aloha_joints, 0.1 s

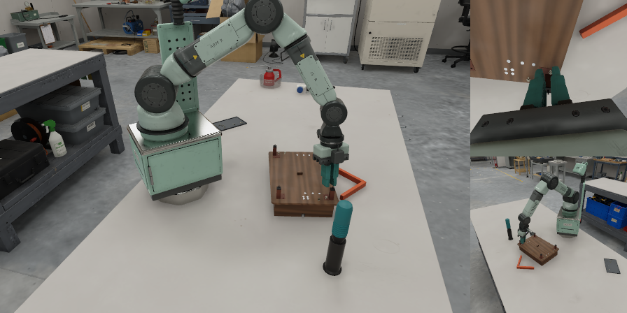R joints -66 52 -16 97 5 29 63, 335 378 107, 17 -5 -98, 19 98 -1, 14. Camera 920 -245 697, -76 39 -52, 46 89 -2
[-1.145, 0.911, -0.272, 1.687, 0.091, 0.507, 1.094, 0.15]

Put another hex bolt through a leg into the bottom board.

[-1.148, 0.902, -0.274, 1.690, 0.090, 0.513, 1.095, 0.15]
